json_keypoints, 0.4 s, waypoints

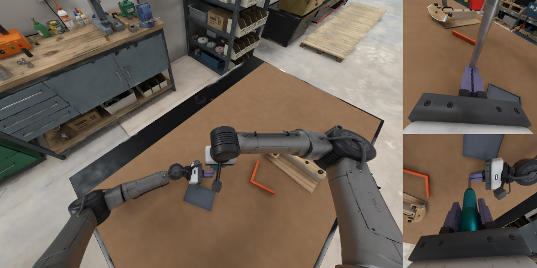R 390 -60 264, 3 1 -100, -1 100 1, 34. L 390 -46 76, 0 -96 -27, -100 0 0, 2. Base. Head 0 60. Camera 227 0 763, 50 0 -87, 0 -100 0
{"right": {"points": [387.2, -61.0, 383.8, 390.5, -87.2, 263.7, 390.2, -33.2, 264.0]}, "left": {"points": [389.5, 69.9, 108.4, 379.1, -45.5, 75.7, 400.8, -45.5, 75.7]}, "base": [0.0, 0.0, 0.000], "head": [0.001, 1.046]}

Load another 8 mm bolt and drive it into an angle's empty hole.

{"right": {"points": [386.7, -61.6, 387.4, 390.4, -70.3, 267.3, 390.3, -50.3, 267.5]}, "left": {"points": [389.6, 70.0, 109.6, 380.0, -45.7, 77.6, 400.2, -45.7, 77.6]}}
